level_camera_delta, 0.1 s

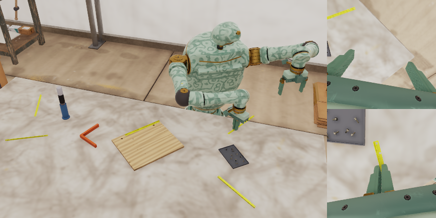R 395 1160 1325, 0 100 0, -66 0 75, 3. L 665 955 1380, 1 100 0, 98 -1 21, 110. Base. Camera 1240, 0 61 79, 100 0 0

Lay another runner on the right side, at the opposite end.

R458501495501462501501 L500500500
